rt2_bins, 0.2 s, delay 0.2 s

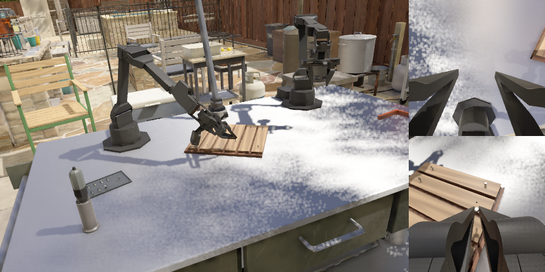R 394 -96 70, 10 71 -70, 99 -16 -2, 6. L 326 351 191, 8 -4 -100, -42 -91 0, 54. Camera 1384 -551 574, -86 29 -41, 35 93 -8

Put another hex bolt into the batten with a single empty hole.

0 129 132 120 130 126 127 249 128 128 128 128 128 128 46
